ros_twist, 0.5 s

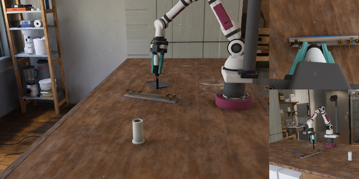R 388 -28 160, 9 24 -97, 91 -41 -1, 30. Camera 206 1356 516, 20 -93 -31, -98 -20 -4

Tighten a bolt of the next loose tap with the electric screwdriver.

twist: {linear: {x: 0.170, y: -0.044, z: -0.008}, angular: {x: 0.00, y: 0.00, z: 0.00}}
gripper: {position: 0.000}
